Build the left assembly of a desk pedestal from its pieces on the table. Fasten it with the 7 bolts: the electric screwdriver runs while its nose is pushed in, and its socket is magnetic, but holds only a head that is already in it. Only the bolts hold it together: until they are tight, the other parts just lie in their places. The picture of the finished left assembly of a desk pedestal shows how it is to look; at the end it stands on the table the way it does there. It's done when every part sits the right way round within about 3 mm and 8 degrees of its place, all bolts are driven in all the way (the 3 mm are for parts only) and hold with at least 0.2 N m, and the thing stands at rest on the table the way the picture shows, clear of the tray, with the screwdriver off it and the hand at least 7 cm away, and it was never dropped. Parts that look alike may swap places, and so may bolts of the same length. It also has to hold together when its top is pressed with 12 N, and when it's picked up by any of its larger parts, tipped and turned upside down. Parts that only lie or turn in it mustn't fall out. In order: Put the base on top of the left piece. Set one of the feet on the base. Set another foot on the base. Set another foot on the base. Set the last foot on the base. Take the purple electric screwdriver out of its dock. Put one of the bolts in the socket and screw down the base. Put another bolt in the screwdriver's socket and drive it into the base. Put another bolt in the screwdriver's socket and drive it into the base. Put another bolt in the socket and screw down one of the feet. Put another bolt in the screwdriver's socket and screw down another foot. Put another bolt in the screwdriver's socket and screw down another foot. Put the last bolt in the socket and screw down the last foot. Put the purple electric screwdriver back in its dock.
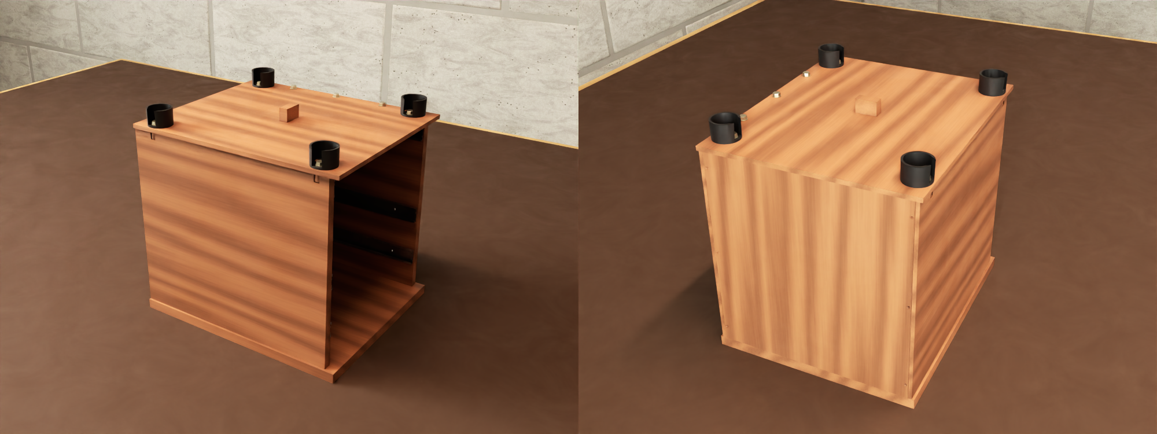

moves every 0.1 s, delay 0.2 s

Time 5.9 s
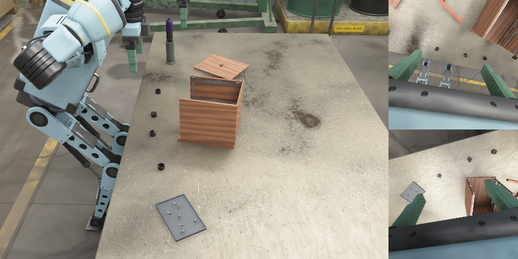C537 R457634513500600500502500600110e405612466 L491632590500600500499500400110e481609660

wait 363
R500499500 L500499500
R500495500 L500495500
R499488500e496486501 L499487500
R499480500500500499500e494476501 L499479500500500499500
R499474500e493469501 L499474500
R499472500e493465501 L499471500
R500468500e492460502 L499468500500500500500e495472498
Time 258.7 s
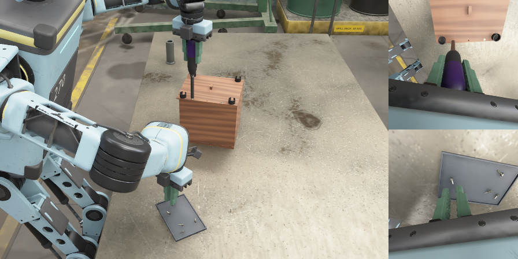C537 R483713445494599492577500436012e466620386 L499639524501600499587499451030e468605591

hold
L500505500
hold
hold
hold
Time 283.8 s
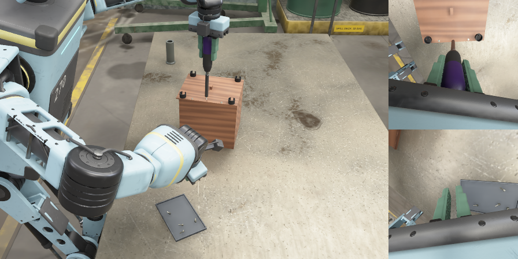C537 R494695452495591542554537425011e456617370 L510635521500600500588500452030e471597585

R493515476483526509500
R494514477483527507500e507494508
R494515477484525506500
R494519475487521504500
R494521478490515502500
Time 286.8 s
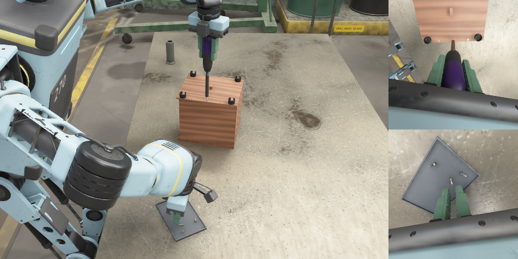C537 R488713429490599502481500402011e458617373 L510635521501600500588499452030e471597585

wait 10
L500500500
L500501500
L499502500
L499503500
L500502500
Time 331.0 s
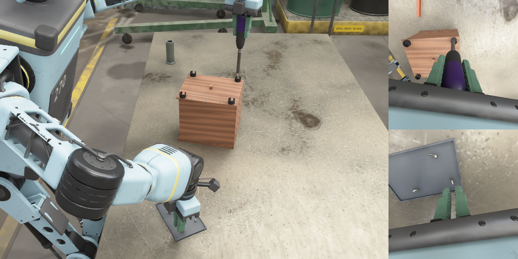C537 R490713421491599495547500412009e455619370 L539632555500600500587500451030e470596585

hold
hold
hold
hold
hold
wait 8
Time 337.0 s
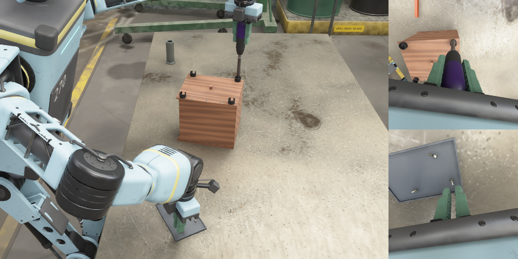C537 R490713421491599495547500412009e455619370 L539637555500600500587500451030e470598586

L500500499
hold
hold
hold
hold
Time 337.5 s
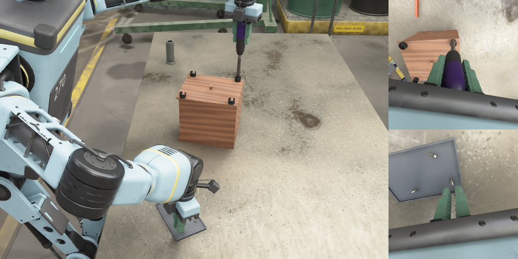C537 R489713421491599495547500412009e455619370 L539637555500600500587500451030e471600585

hold
hold
hold
hold
hold
hold
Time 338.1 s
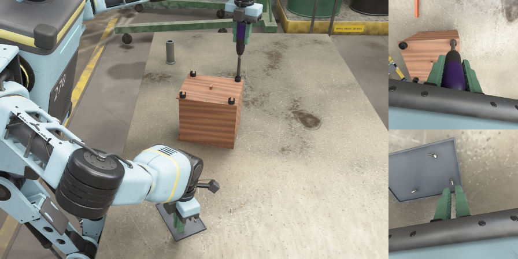C537 R490713421491599495547500412009e455619370 L539637555500600500587500451030e471600585

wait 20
L499500500
L499503500
L500506500
L500507500
hold
L500505500
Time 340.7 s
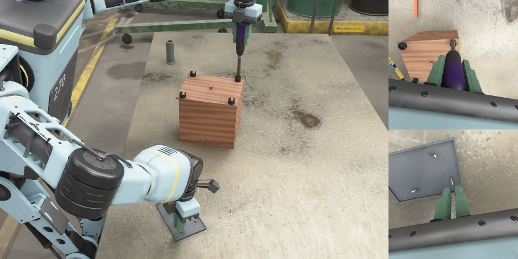C537 R489713421491600495547500412009e455619370 L539638555501600500587499451030e470600586

L500506500
hold
hold
hold
L500506500
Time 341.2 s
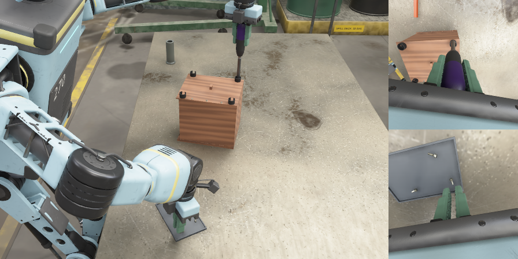C537 R489713421491599495547500412009e455619370 L539639555501600501587500451030e471600585

hold
hold
hold
hold
hold
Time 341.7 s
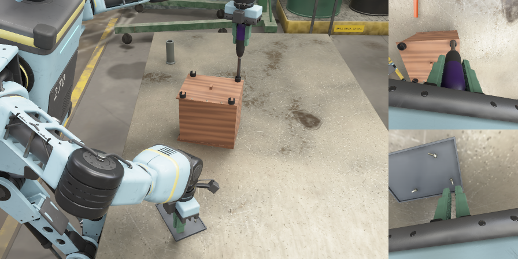C537 R489713421491599495547500412009e455619370 L539639555501600501587500451030e471600585

hold
hold
hold
L500506500
hold
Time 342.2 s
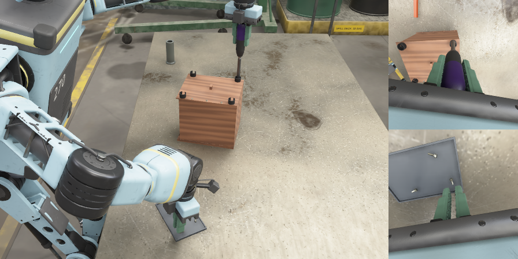C537 R489713421491599495547500412009e455619370 L539639555501600501587500451030e471600585

hold
hold
hold
L500506500
hold
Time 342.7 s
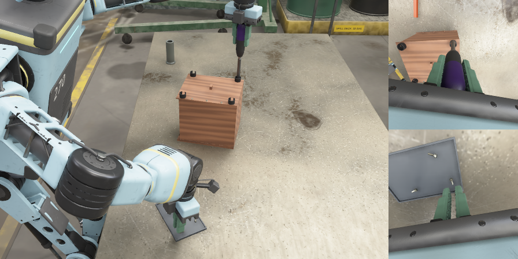C537 R489713421491600495547500412009e455619370 L539639555501600501587500451030e471601586

hold
hold
L500506500
hold
hold
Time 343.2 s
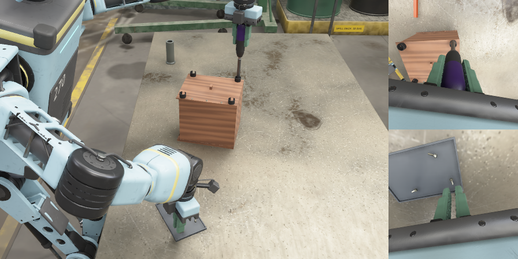C537 R489713421491600495547500412009e455619370 L539639555501600501587500451030e471601586

hold
L500506501
hold
L500506500
hold
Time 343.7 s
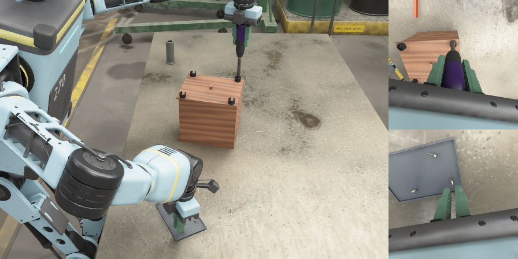C537 R489713421491600495547500412009e455619370 L539639555501600500587499451030e471601586

R501501500500500500503 L500506500
R501503500500499500503
R500504500500498500503
R500505500500498501496
R501506500500498501500 L500506500
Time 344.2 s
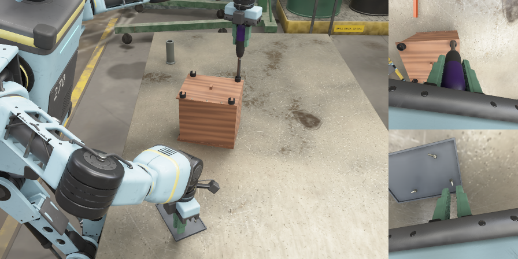C537 R490714421491600495548500412012e455619370 L539639555501600501587500451030e471601586

R500506500
R500505500
R501505500 L500506500
R501505500
R500504500
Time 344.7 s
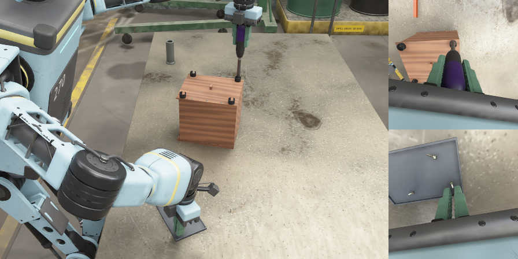C537 R489717421491599495550500413007e456621371 L539640555501600501587500451030e471601586

hold
R500502500
hold
R501502500
hold
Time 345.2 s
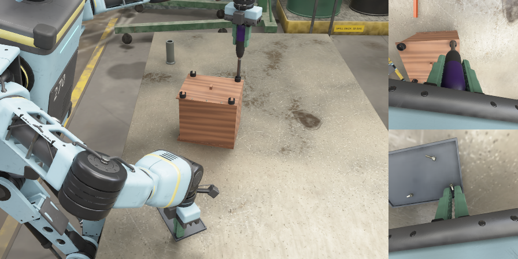C537 R489718421491599495550500413007e456622372 L539640555501600501587500452030e471601586

R500502501
hold
R500500500
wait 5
R501500500500500500497
L500507500
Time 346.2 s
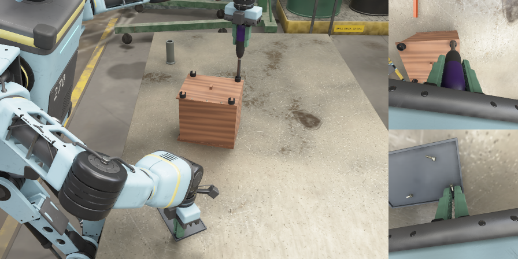C537 R489719421491599495550500413007e456622372 L539640555501600501587500451030e471601586

hold
R500501501500500500497
hold
hold
hold
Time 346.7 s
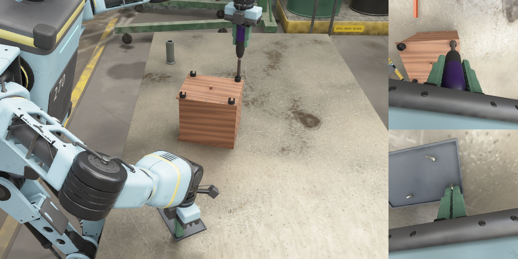C537 R489719421491599495550500413002e456622372 L539640555501600501587499451030e471601586

hold
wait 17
R501498500 L500498500
R501494499 L499479501
R501488500 L499469500
R499484500 L499473499
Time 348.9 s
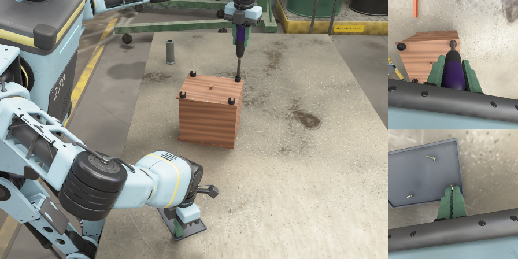C537 R489719421491599495550500413002e456622372 L539639555501600501587500451030e471601586

R499486500 L500488499
hold
hold
hold
L499499500
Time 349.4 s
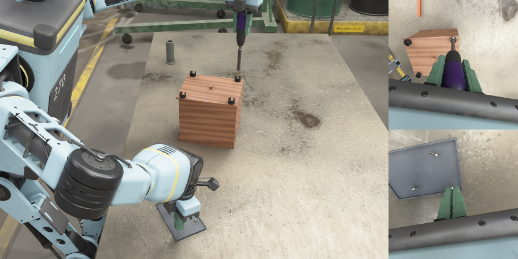C537 R490712421491599495550500413002e455619370 L539629555500600500587500451030e471595583

hold
hold
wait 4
R500499501 L499499499
R501494504 L496497495
R502488511502498500500 L492495488499503500500e498494503
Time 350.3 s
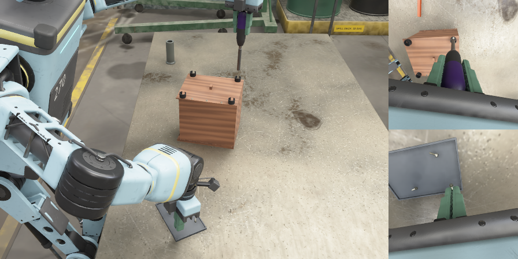C537 R490712421491599495550500413002e455619370 L539629555500600500587500451030e471595584

R504484521508493499500 L485496479497513500500
R506482530514487498500 L478498470494521500500
R507480535519483497500 L473499462492527499500
R507480538522480495500 L471500460492529498500e497505508
R507479541523479493500 L470501458492530497500
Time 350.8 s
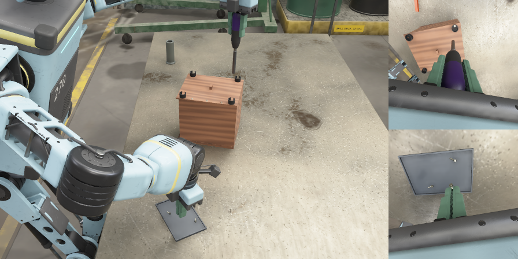C537 R491705430492600505559509420002e455617370 L533627546500600496577497437030e470595586

R508478542523480491500e498504499 L471501458491530496500
R509477542523481489500 L471502458491531496500
R509476542523481487500 L471504458492531495500
R509476541522481486500 L471505457491530494500
R508477539522482485500 L473505459491528493500
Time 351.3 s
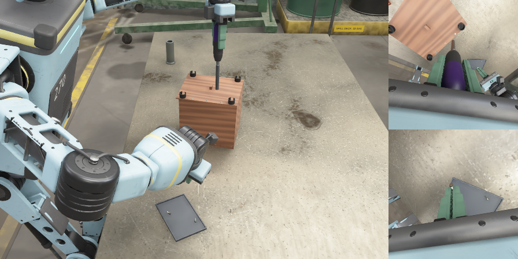C537 R496693452497590544586525456002e454619369 L517628523500598480531481407030e469599589

R507478538522484483500 L476506463493524493500
R507478536520487483500 L480507468494518494500
R506477535514491487500 L488507477496510497500
R504479532509495492500 L494506485
R502484524504498497500e510496511
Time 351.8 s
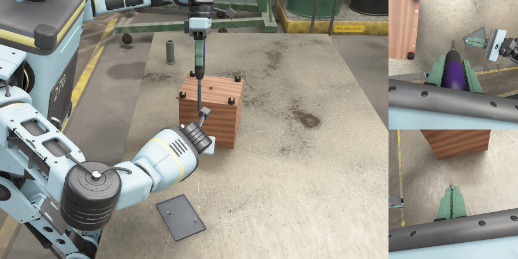C537 R500681473501566575600507493002e454629372 L503632502500594467482468407030e471605585

R501490514 L500501499500500500500
R500495506
R500500501500500500500
hold
hold
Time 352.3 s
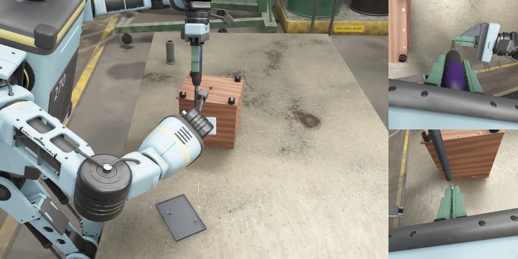C537 R501673484501560580600500498002e458629377 L502634498499594466478467408030e472607583

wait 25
L499500500
L499501499
L500503499
L500505498
L500504498
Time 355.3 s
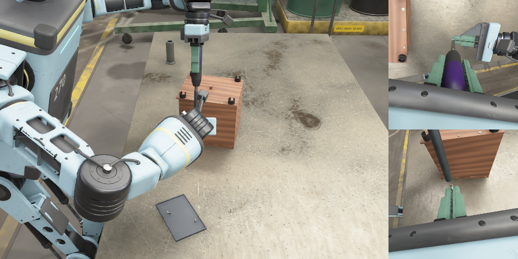C537 R501673484501559580600500498002e458629377 L502634498499594466478467408030e472607583

L499503498
R499499500 L500502499
hold
L500500500
R500500500 L500501500
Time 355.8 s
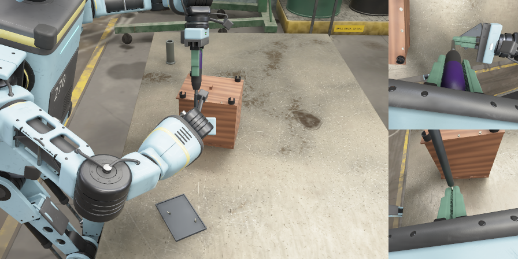C537 R501673484501560580600500498002e458629377 L502636497499594466478467408030e472608583

L499501500
hold
L499500499
hold
L501500499500497501500
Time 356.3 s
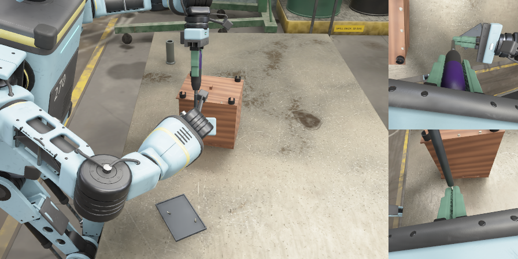C537 R501673484501560580600500498002e458629377 L502637497500594466478467408030e472608583

L501500499500492503500
L501500500500488504500
L500500500500484505500
L500500500500478507500
L500500500500472510500
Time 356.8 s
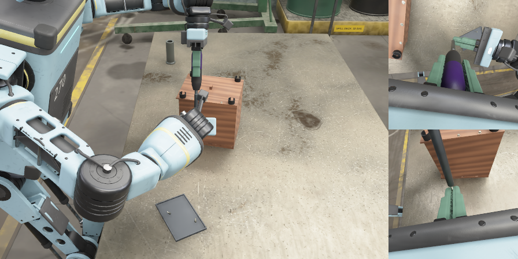C537 R501673484501560580600500498002e458629377 L502637497499594466493466406030e472608582

L500500500500468511500
L499500500500467512500
L499500500500466512500
L500500500500466512500
L500500500500468511500
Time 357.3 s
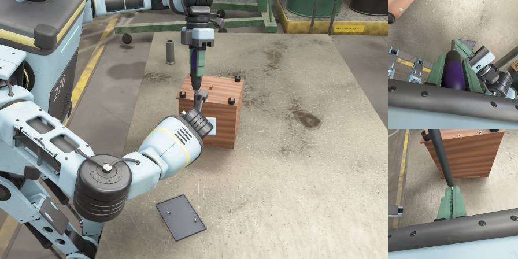C537 R501673484501560580600500498002e458629377 L502637497499594466551471419030e472607583

L500500500500472510500
L500499500500482507500
L500499500500493503500
hold
hold
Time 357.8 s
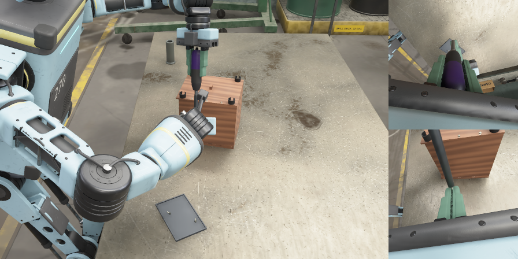C537 R501673484501559580600500498001e458629377 L502637498499594467586484452030e472607583

Le502522493
hold
hold
hold
hold
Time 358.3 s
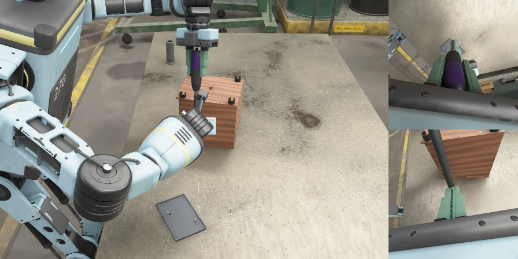C537 R501673484501559580600500498001e458629377 L502637497499594467586484452030e472612581

hold
hold
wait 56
R500500500500500500514
R500500500500500500511
hold
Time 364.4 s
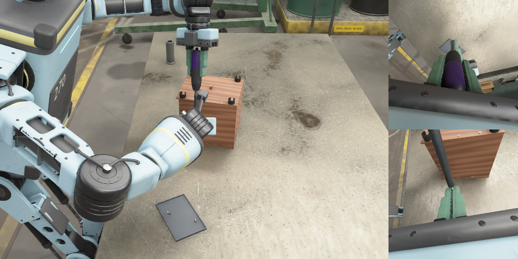C537 R501673484501559580600500498002e458629377 L502637497499594467586484452030e472612581

hold
R500501499 L500498500
R500506495 L500492502
R499512489499501501500 L500486508
R494518481497504507500 L499484523502499500500
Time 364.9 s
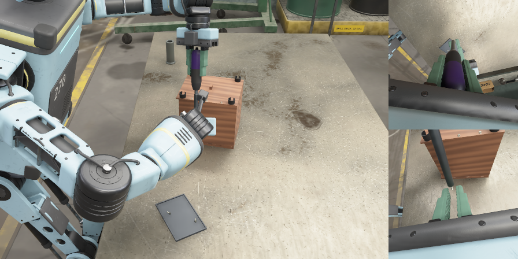C537 R501673484501559580600500498013e458629377 L502636498499594467586484452030e472612581

R490522476495509513503 L498484539505499500500
R490518479493514519500 L499485548507500499500
R492513484491517523497 L499487551508500500500
R493511486490518523500 L498491553508499500500e482484529
R493512486490520523500 L498493554508499500500e478480532
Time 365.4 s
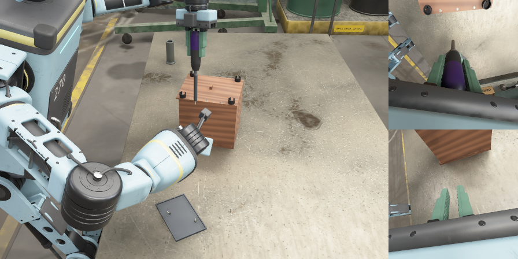C537 R497683474500566575596522481016e454629372 L501628515500597474586487451030e469607590

R492511486490521522500 L498494554508499500500e476479530
R491511485489521521500 L498497553509500500500e476484527
R491511485489521520500 L498498554509500500500e475485525
R491512485489522520500 L499501552508499500500
R491512484489523519503 L499505546507499499500
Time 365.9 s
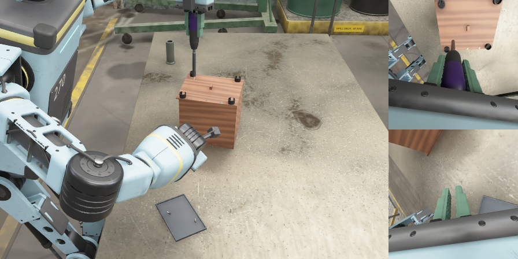C537 R493689466495579561565549442010e455622371 L500626545500599490587495451030e457598606

R491512483488523518500 L499510536506499500500
R491512483488524517495e504489502 L499513520
R491512484488524516500 L500512507501500500500
R492512484487525515500 L500507501
R493511485487526514500
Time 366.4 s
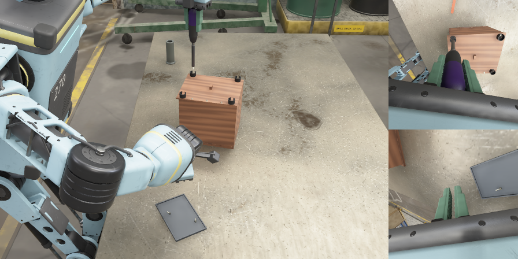C537 R488696457490588546514547413007e456617371 L499631564500600500588500452030e447598615

R492511486487526513500
R492511486487526512500
R492511486486526511500
R492512486486526510500e506494508
R491517483487524508500
